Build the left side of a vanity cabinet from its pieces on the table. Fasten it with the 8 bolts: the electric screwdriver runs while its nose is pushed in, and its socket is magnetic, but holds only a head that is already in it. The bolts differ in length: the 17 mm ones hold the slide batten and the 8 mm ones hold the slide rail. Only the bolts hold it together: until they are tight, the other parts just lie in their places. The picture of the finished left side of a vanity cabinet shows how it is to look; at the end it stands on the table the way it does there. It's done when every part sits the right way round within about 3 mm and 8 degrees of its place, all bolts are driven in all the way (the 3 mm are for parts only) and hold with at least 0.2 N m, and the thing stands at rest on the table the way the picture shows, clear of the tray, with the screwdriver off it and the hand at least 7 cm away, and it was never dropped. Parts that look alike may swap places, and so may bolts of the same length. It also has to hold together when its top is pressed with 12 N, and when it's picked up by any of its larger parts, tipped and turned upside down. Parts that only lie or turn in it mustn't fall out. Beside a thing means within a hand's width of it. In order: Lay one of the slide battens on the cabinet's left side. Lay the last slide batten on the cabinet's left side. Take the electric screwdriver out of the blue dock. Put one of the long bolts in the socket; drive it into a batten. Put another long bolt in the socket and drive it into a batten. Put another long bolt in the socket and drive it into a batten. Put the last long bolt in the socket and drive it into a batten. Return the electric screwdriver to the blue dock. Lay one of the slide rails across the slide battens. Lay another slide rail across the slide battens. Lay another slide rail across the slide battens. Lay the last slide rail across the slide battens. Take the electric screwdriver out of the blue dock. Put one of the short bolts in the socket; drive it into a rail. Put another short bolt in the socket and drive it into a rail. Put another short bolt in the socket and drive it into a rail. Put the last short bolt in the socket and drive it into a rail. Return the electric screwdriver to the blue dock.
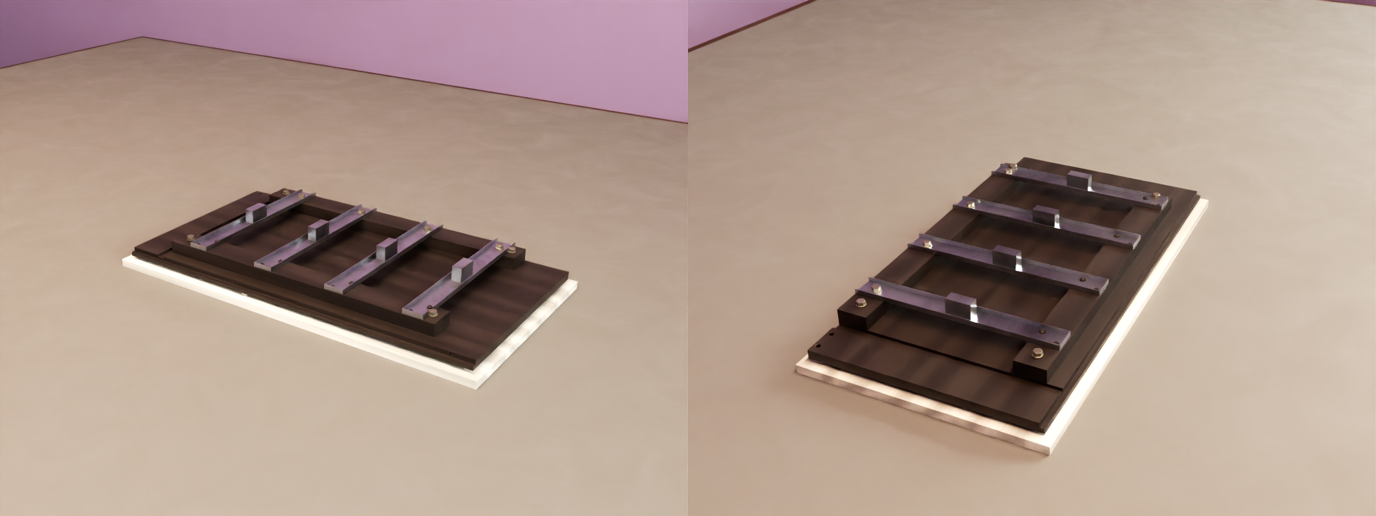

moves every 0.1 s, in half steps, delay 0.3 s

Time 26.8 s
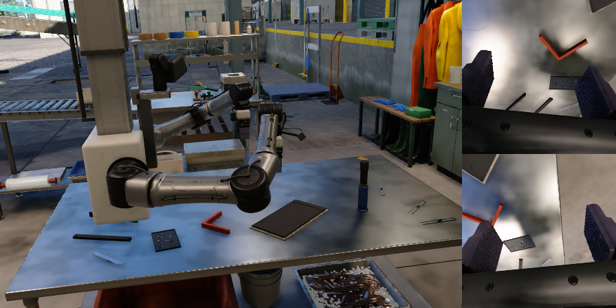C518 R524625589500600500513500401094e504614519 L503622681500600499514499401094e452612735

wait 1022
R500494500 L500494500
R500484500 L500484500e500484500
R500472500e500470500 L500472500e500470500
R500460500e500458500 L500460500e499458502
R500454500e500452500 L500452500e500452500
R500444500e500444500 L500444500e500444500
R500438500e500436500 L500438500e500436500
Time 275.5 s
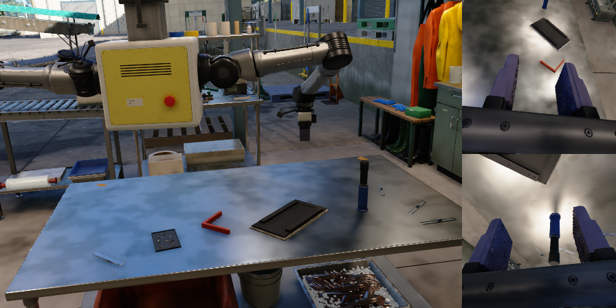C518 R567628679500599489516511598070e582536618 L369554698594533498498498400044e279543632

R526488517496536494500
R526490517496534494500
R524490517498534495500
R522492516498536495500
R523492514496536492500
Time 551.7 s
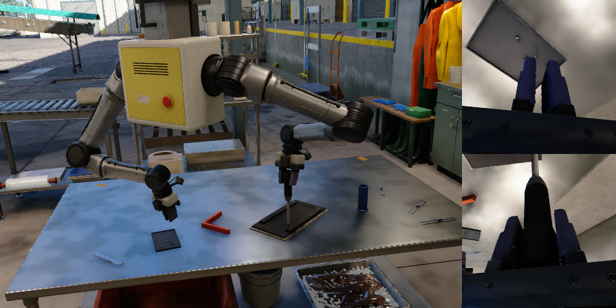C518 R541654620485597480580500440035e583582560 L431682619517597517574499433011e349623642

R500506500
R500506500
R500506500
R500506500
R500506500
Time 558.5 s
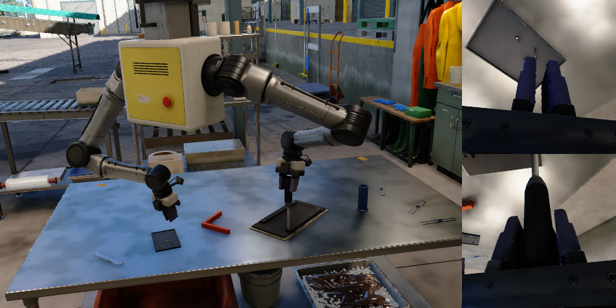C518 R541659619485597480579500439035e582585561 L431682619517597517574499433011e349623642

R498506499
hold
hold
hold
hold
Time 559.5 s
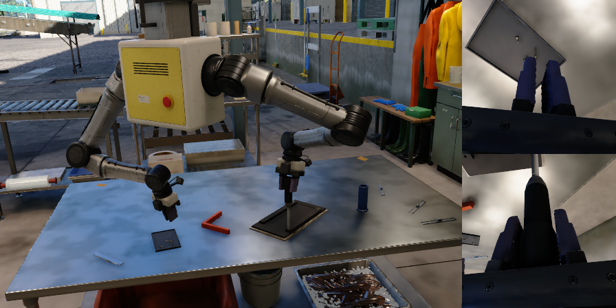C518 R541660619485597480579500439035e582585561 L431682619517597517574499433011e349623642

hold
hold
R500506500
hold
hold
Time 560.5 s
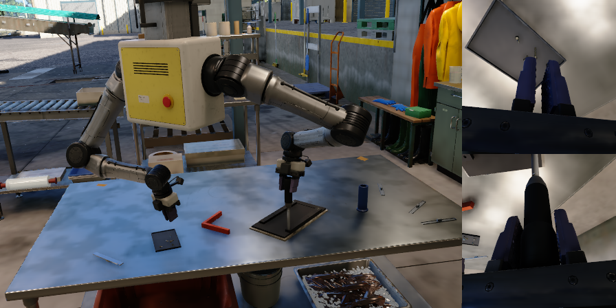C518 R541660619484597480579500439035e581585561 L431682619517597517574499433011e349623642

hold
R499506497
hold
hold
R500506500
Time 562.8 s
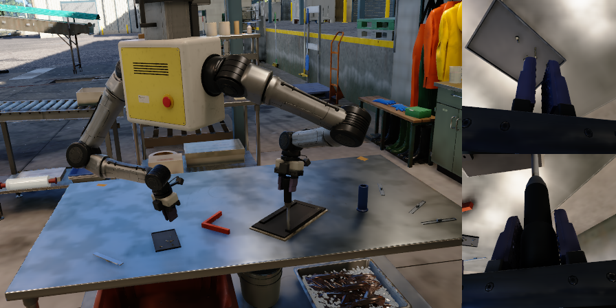C518 R540660620487597478580497440035e581586562 L431682619517597517574499433011e349623642

R467508522483500477500
R469510523485500478500
R472510520486500480500
R476508519486500485500e481516565
R483500513493500491500e493498550
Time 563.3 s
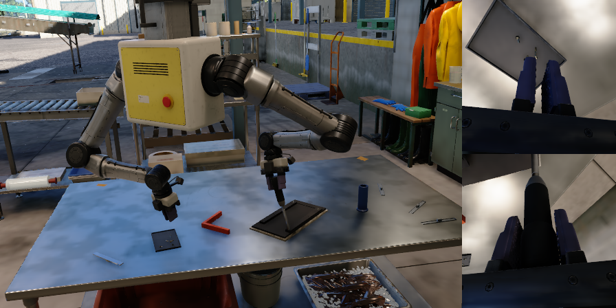C518 R531661627509592461578469446035e578596581 L431682619517597517574499433011e349623642

R492492506497500497500e500490530
R498486499499500497500e504486518
R500484500
R501488503498500499500e506490508
hold
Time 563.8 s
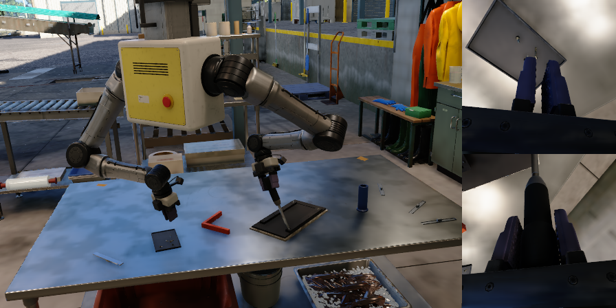C518 R527662630519587454574457449035e574599596 L431682619517597517574499433011e349623642

hold
hold
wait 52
L500510500
L500524500
L500546500
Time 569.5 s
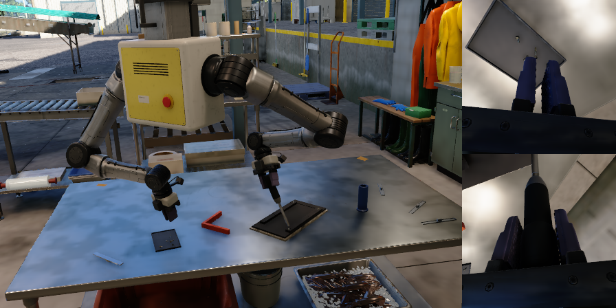C518 R527660630519586453574456449035e575597597 L431682619517597517574499433011e349623642

L500564500
L502562501
L501544503
L499524502
L500508500
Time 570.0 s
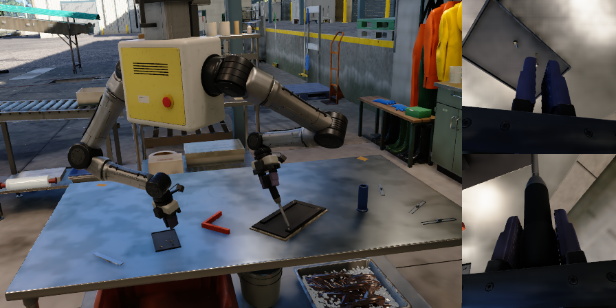C518 R527660630519586453574456449035e575597597 L431692619517597517574499433011e351624642

hold
hold
L500500500
hold
hold
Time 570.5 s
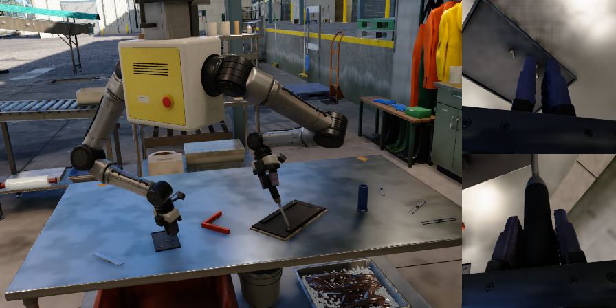C518 R527660630519586453574456449035e575597597 L431698619517597517574499433011e353625642

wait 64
L500502500
L502508501
L504514501502498501500e509506503
L505518504
L503518503501498498500
L501516503
L500512500
L502510501
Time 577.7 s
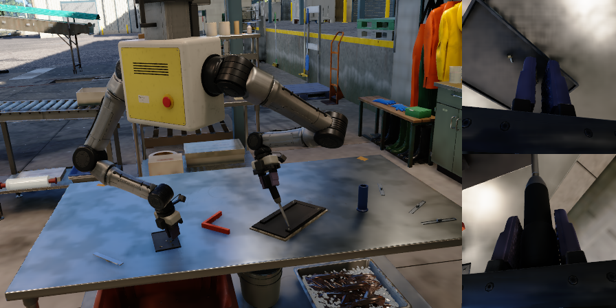C518 R527660630519586453574456449035e575597597 L432701620516597518575500434011e355626642

L502508501
L499506502
L500504500
L500502500
L500502500500500500497
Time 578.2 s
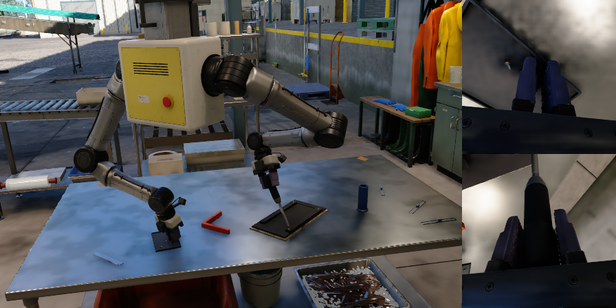C518 R527660630519586453574456449035e575597597 L432704620517597518575499434011e356627642

hold
hold
hold
hold
L501502498500500500497
hold
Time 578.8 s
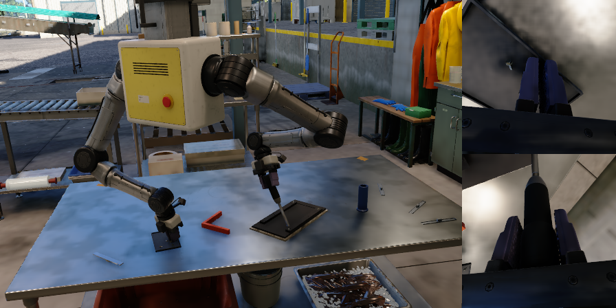C518 R527660630519586453574456449035e575597597 L432704620517597518575499434006e356627642

hold
hold
hold
hold
hold
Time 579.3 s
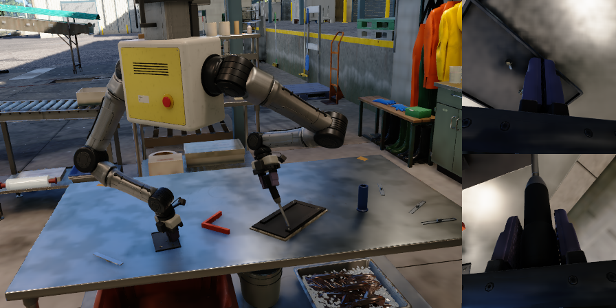C518 R527660630519586453574456449035e575597597 L432704620517597518575500434002e356627642

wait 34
R500496500 L502500501
R500488500e506488506 L503494499
R497476508502500501500e510474519 L504486501
R494460523503502503500e515458535 L506476506496498499500
R490448541504504506500e513452547 L516470520492494497500
R484444564507504509500 L534472542485490495500
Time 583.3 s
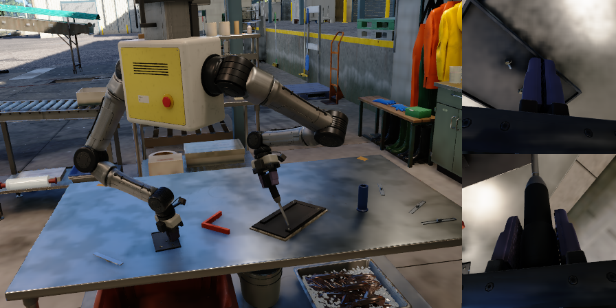C518 R527658630519587454574456449035e575597598 L432703620517597518575499434002e356627642

R479444579509504512500 L550474556477486492500
R476444587511504512500 L555474566474482491500e516512552
R475444589512504513500 L558474569472480490500
R475444589512504513500e487476555 L560476570469480491500
R475444589511504512500 L560476565468482493500
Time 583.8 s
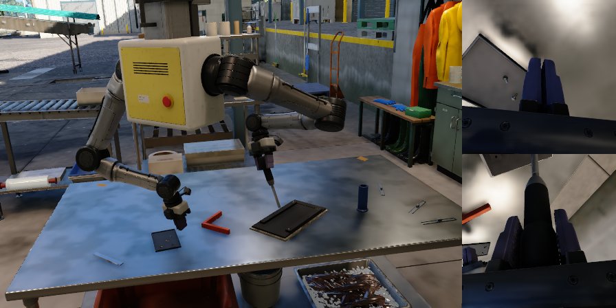C518 R522644645511591459576466444035e577587609 L441696629520598507581487442002e356627647

R475444589511504512500 L558476565468482493500
R476442587511506512500 L556476564468482495500
R477444585512506513500 L555478562469482498500e539506552
R477444585512504513500 L555478562469482498500
R476444587512504513500 L553478561466482499500
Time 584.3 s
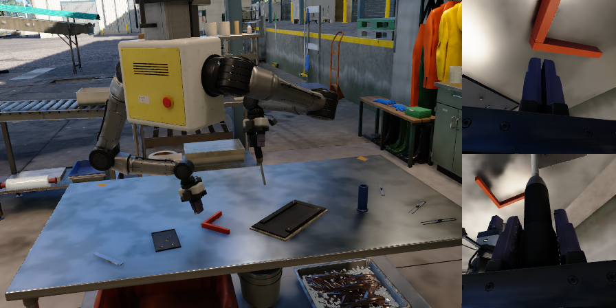C518 R515629670498595469576481438035e573582624 L457689648528594483588467465002e363631661

R476448581511504510500 L552476558466482501500
R481460565509504510500 L552478558468484501500
R488478547506502506500 L552478556467484503500
R494494523503502503500 L550476556467486503500
R497502508 L547476554467486503500
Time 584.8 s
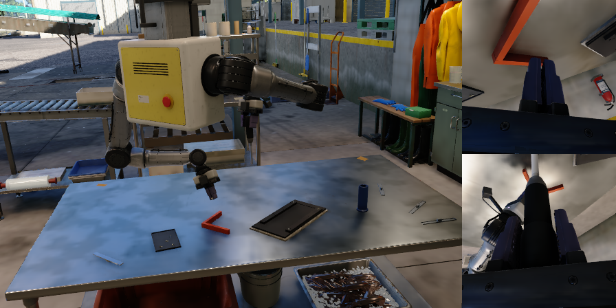C518 R509615692486597479575497434035e566576637 L471683665533585460591460491002e374632674

R500502500 L545478552466486505500
L546478550466488507500
L545476552466488507500
L543478551467488510500
L542480549467490510500
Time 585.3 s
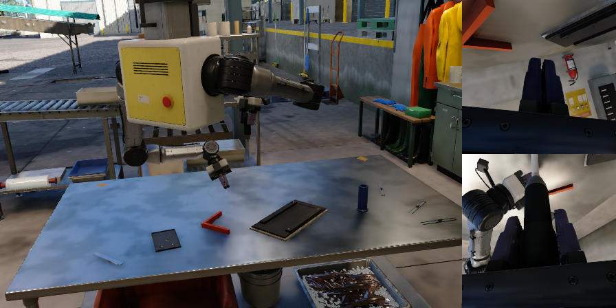C518 R507614697483597481574500433035e563575640 L484677680537571440592465516002e389633682

L543478547467492510500
L541478546466492511500
L539480546468494512500
L537482540468494512500
L534482529473496512500
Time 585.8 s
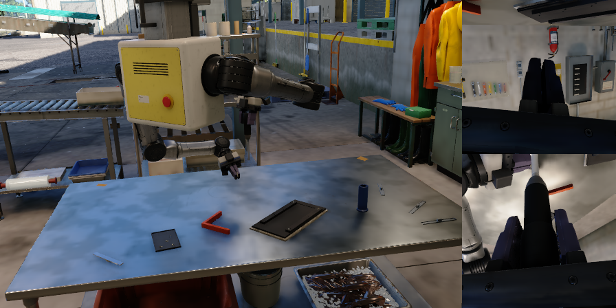C518 R508614697483597481574500433035e563575640 L496671694538551423592482534002e406632690

L526482509482498509500
L519484494490498503500
L511490487
L507494487
hold
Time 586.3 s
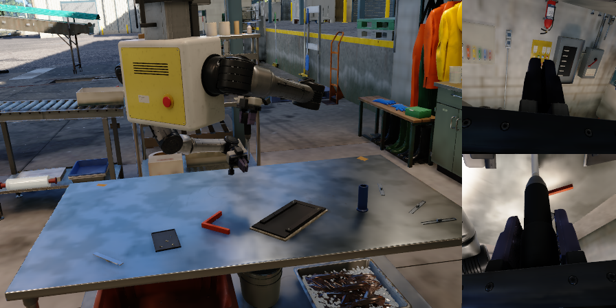C518 R508613697483597481574500433035e563575640 L505666701537535414592500540002e423626696

L501500498
L500500500499500502500
hold
hold
hold
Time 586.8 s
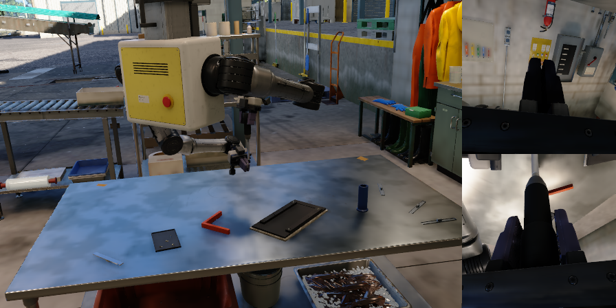C518 R508614697483597481574500433035e563575640 L506665699538534414592500540002e423627694

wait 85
R497500501
R497504501
R496508499
R494512498
R494512498
R496510499
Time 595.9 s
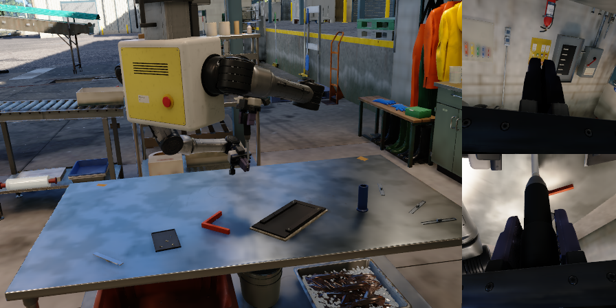C518 R507614697483597481574500433035e563575640 L506665699537534414592501540002e424627695

R498508499
R500506500
R500506500
R501508503
R501508503
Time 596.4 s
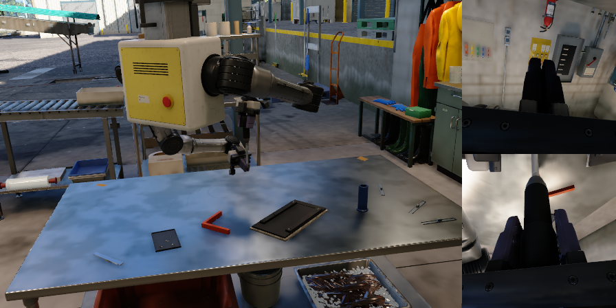C518 R506617696483597481574500433035e563577640 L506665699537535414592501540002e424627695

R500508500 L502496501499500497500
R500510500 L503496499491500495500
R500512500 L503496497484500492500
L503494497480500491500
R500506500 L501494496482500491500
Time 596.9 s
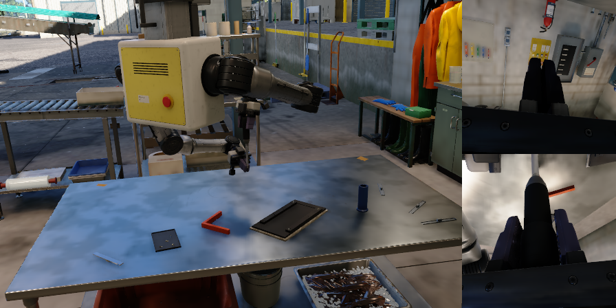C518 R506618697483597481574500433035e562578640 L506665699538534414592500540002e424627694

R500502500 L501496498487500493500
R502498501
R502498501 L503496499491500497500
R499500502 L501496498483500494500
L501498496481500493500
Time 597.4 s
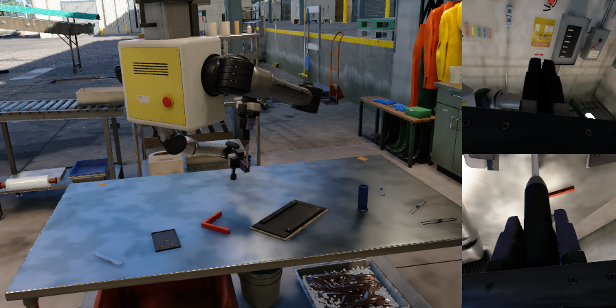C518 R506619696483597481574499433035e562578640 L507665698539519410592500540002e427626693

L503498497484500492500
R502506501 L503498497489500494500
R502512501
hold
hold
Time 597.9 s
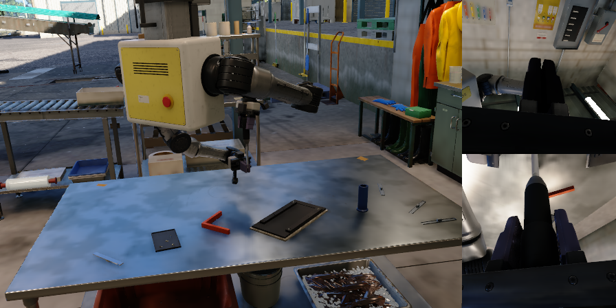C518 R506619697484597481574499433035e562578640 L507665697540505409592500540002e432625693

hold
hold
R500500500 L500496500498500499506
R500496500
R500498500
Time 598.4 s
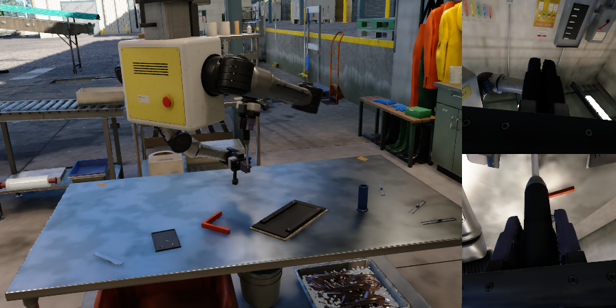C518 R506619697483597481574500433035e562578640 L507665697540504408592500540003e433625693

R500500500
L500500500
hold
hold
hold
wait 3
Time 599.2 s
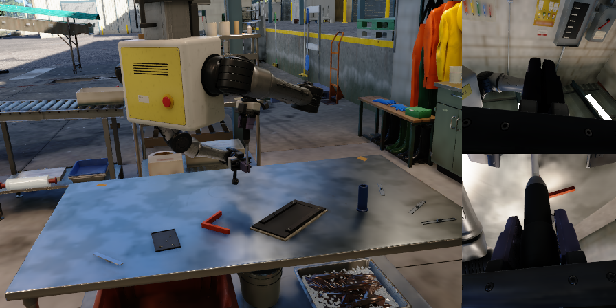C518 R506619697483597481574500433035e562578640 L507665697540504408592501540002e433625693

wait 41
L500500500500500500514
L500500500500500500507
hold
hold
hold
hold
hold
L500500500500500500497
hold
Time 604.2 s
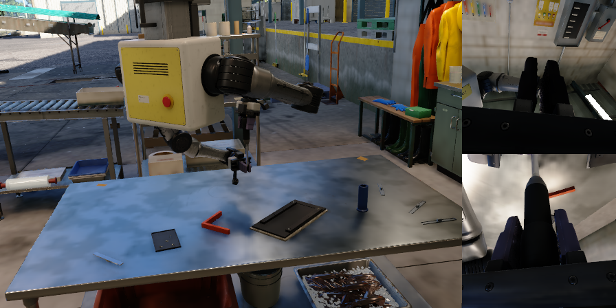C518 R506619697483597481574500433035e562578640 L507665697540504408592500540009e433625693

hold
L499500502
L497502508
L495506515
R501496498 L489510526
R501490496 L482512532504500501500
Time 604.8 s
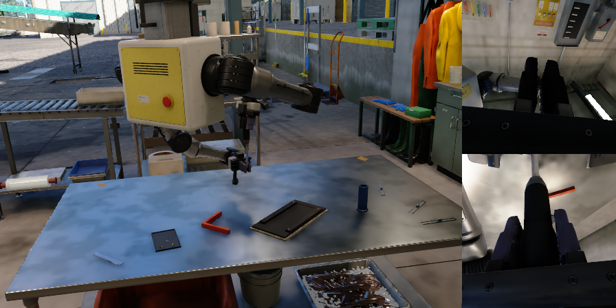C518 R506619697483597481574500433035e562578640 L507665697540504408592500540008e433625693

R504486495 L472510531511500504506
R503488491 L464510523518500509500
R507504468500498500500 L457510513526500511500
R510520446e528510461 L456508506530500512500
R515536427500496500500 L452506504533500514500
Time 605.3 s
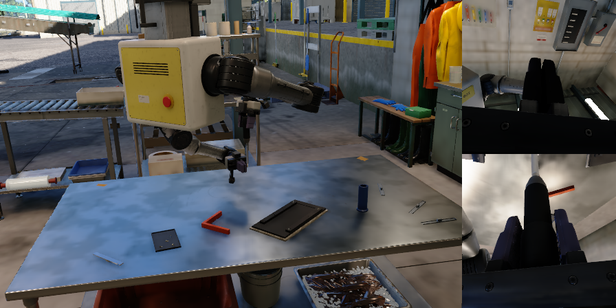C518 R506617696483597481574500433035e563578640 L502667704540510409592500540002e433622697

R518544419 L451504506533500514500
R517546415500496500500 L449504506533500516500
R518546413 L449504506533500516500
R520546414498496499500 L451502506533500514500
R520548414 L451502506533500514500
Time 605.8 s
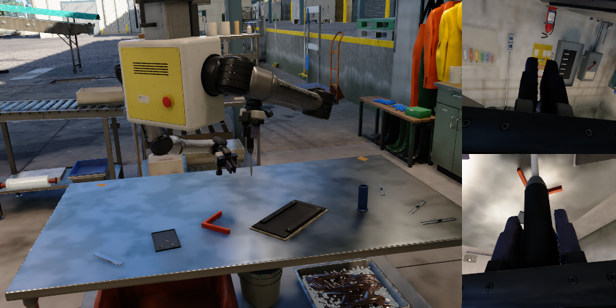C518 R510626679484597481576500435035e570582628 L489669706536541416592500540008e412628697

R519546416499496502500 L451504506533500514500
R519546416 L451502508531500513500e441486511
R518546419498496499500e516506429 L451502508531500513500
R515546427 L450502510533500514500
R512542449500498500500 L450502510533500516500
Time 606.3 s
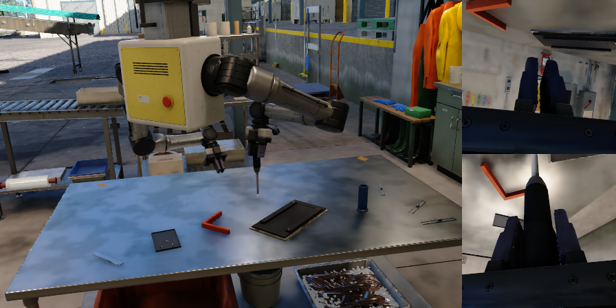C518 R515639655484597481578501438035e578588607 L476670707529570435592500540008e394627697

R507538468 L450502510533500516500
R504526489 L449500512533500514500
R501516498 L449500512533502514500
R499506502 L450502510533502516500
L452500509533500516500
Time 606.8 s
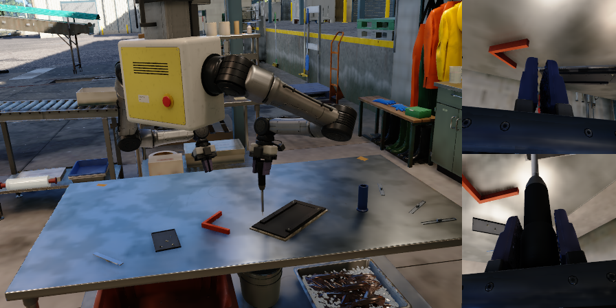C518 R518651640485597480579500439035e580590591 L462670710518590460592500540008e379622699

L451500508533500514500
L454500509531500513500
L466500507522500510500
L480498503514500507500
L490498503508500503500
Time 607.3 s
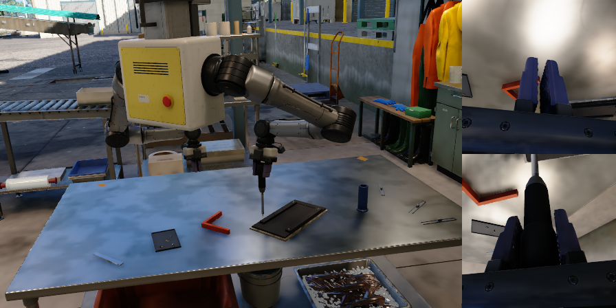C518 R518652640485597480579500439035e579591591 L448670713504599491592500540008e367617699

L497500501
hold
hold
hold
hold
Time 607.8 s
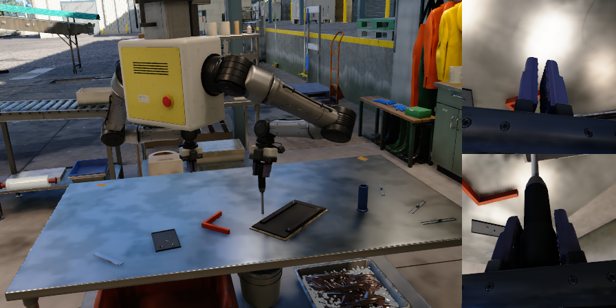C518 R518652641485597480579500439035e579591591 L444670713500600500592500540008e364616699

hold
hold
hold
hold
hold
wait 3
